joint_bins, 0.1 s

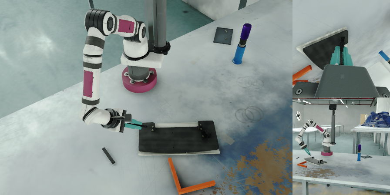R joints 6 47 101 5 79 49, 305 72 67, -43 48 -76, -88 -2 48, 6. Camera 812 264 857, -63 -18 -76, -21 98 -6

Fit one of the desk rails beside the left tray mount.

125 126 136 145 120 112 13
